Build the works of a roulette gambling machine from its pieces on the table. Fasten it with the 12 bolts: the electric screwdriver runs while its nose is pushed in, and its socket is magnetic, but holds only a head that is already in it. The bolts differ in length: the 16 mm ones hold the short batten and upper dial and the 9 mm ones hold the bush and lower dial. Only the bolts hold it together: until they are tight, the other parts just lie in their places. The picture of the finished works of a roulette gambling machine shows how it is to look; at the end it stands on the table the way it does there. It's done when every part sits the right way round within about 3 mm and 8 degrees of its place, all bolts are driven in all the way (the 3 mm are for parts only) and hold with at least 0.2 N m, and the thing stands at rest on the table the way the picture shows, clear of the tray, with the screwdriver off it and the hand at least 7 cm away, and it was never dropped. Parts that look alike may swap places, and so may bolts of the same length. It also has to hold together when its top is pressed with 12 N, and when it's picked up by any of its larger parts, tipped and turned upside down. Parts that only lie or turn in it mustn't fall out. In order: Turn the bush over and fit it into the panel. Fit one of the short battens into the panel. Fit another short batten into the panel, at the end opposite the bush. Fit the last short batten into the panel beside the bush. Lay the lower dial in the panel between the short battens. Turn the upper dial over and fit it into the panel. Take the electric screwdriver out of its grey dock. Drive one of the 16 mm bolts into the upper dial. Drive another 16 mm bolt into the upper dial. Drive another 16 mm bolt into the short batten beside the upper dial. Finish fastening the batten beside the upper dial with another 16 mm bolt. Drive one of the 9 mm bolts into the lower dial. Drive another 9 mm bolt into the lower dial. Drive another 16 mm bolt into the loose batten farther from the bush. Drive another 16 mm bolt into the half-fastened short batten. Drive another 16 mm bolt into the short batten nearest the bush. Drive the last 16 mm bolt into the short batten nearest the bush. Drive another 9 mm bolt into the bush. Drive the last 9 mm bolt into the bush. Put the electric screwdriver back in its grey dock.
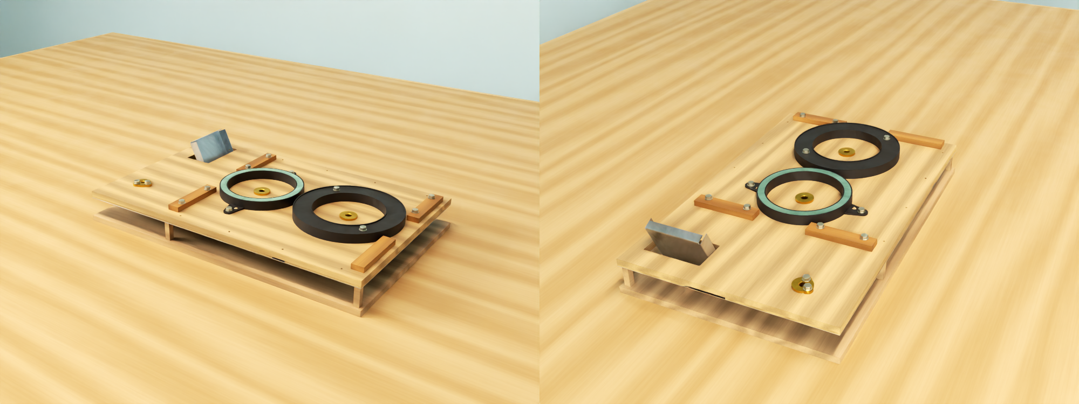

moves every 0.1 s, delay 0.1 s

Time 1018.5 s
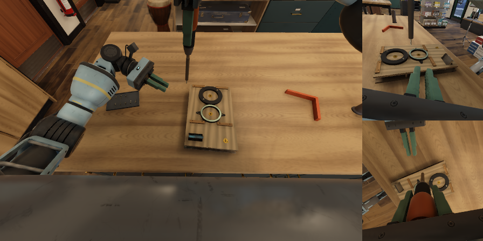C559 R510549342498600500527500596037e569515297 L480592339582546465452520414011e411582286

R523519523 L448520504528512524500
R524520523 L449519504526514525500
R523521523 L448519505524515526500
R521521522 L448519507522517526500
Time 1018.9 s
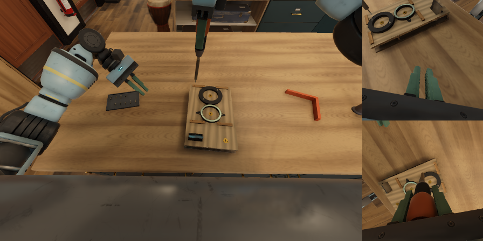C559 R519557351498600500527500596037e573521298 L460600340555580477431529434011e399574284

R518519520 L450518508519518526500e481484496
R517518517 L451517508517517527500
R513516513 L458516506514515523500
R509513510 L466516504510512518500
